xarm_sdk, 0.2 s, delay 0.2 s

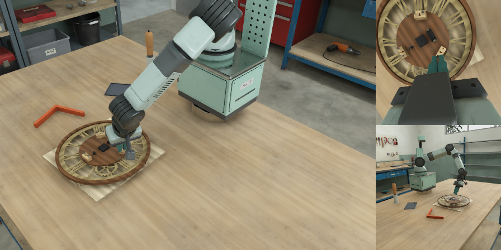R 454 -7 75, -13 -43 -89, -96 28 0, 6. Camera 889 698 791, -57 -54 -62, -70 71 2
arm.set_servo_cartesian([453.8, -7.3, 75.1, 179.9, -26.5, -106.2])
arm.set_gripper_position(55)

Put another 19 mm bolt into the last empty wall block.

arm.set_servo_cartesian([453.2, -7.2, 66.7, 179.8, -26.5, -106.2])
arm.set_gripper_position(1)
